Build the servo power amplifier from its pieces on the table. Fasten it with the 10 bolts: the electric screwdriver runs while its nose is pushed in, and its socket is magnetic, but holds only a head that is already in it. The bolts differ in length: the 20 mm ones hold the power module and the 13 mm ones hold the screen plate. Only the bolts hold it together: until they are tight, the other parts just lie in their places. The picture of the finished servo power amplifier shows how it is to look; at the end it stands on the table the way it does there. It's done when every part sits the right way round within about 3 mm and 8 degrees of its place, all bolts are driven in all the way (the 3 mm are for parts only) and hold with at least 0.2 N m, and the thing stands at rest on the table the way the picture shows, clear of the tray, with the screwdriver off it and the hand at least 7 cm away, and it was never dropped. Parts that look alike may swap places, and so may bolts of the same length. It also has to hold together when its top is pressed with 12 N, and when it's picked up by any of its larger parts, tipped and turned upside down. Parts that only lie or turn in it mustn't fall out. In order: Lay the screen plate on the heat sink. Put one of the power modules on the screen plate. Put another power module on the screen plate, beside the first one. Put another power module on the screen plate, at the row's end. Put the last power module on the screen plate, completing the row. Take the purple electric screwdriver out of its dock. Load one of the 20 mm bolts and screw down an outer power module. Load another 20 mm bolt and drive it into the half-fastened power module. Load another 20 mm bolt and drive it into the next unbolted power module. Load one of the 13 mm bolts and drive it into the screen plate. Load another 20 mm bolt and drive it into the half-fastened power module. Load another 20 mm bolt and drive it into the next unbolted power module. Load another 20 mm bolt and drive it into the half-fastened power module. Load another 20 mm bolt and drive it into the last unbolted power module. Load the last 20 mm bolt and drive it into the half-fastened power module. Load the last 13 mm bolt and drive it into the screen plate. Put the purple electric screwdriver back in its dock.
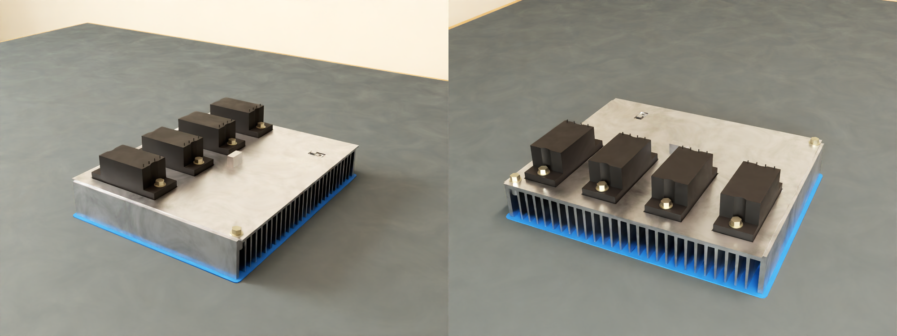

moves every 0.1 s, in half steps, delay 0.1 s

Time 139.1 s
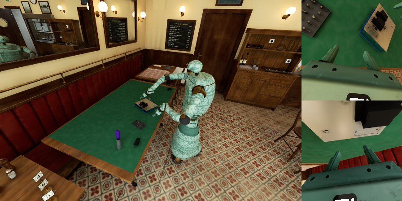C531 R473726642445573540441500419070e555650653 L514725546454576546537469588079e577673460

R493502592499480499500 L477496445518454473503
R490500595500480500500 L476496444518454473500
R487496592500480500500 L477496443518454475503
R487494590500480500500 L480496443518454475500
R490496589500480503500e525500546 L480496443518454475500
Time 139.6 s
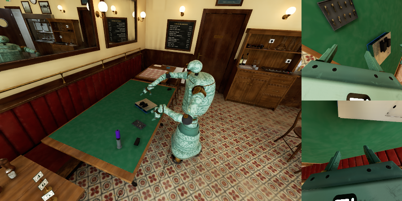C531 R470725667439574529458500409070e562649673 L508724531455580539486450586085e580668455

R493496592500480503500 L479496444516454477500
R494494594500480503500 L477494445516452477505
R495496584500482503500 L480494445515452478500
R494500571500486503500 L481494444515452478503
R494500553502490504500 L480494443516452480500
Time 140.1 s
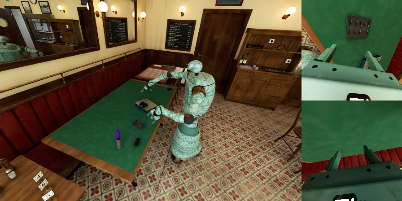C531 R468725691433572517475499403070e569651683 L502723515457584533440446560093e581664453

R497500533503492503500 L479496444516450480503
R499498516 L480498445515450481500
L480496443514450483503
L478496441515450484500
L478498441515450484500
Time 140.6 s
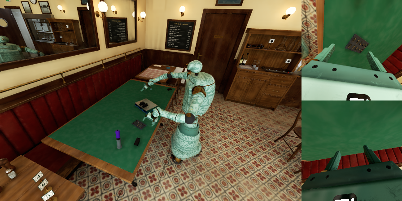C531 R467725698432571515479500402070e570653683 L496722499459587525412454515099e582662451

R500500500 L479498444515448484500
L476498444512448484500
L476500444512448487500
L479502444514448488504
L479502444514448488500
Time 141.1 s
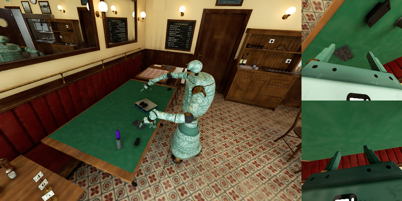C531 R467725697432571515479500402070e569654683 L489722484461590518412469465099e580661452

L480502445511448488500
L480504445512446490497
L479508444512446490500
L477512443511446491500
L476518447510448493500
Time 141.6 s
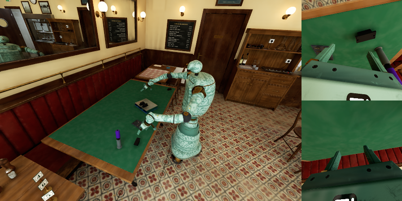C531 R467725697432571515479500402070e569654683 L483724468464593511439485422100e575661455

L480524454510454495500
L488532466508462497500
L492532479506472497500
L498530490501484499500
L501522496500492500500
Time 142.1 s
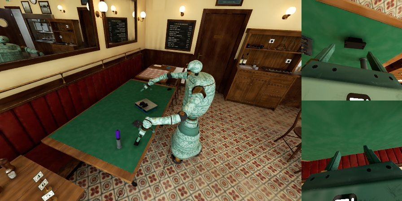C531 R467725697432571515479500402070e569654683 L479732459465594506470495405100e569665461

L501514499
hold
L501500499
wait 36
L500500500
L499502499502500504500
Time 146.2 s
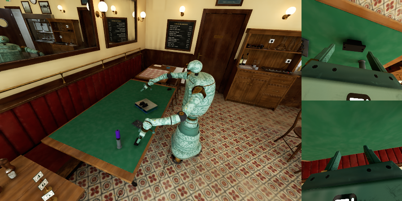C531 R467725697432571515479500402070e569654683 L479735458465594505472494404100e569666462

L497506497505500510500
L497510497509500514500
L494512497513500521500
L493514496516500526500
L491516495516500529500
